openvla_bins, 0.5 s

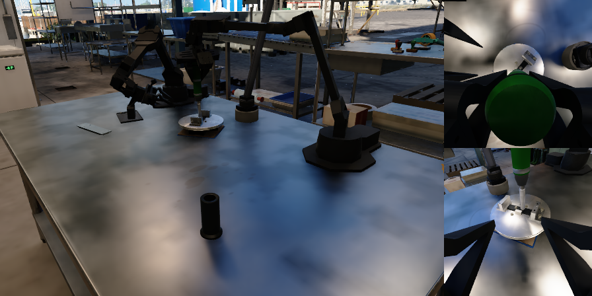R -190 -167 1197, 88 34 32, 17 41 -90, 64. L -92 -250 1170, -7 74 67, 94 -18 29, 30. Camera 438, -3 -92 -40

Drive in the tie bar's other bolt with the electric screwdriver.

128 128 128 128 128 128 246 128 129 129 128 129 128 77
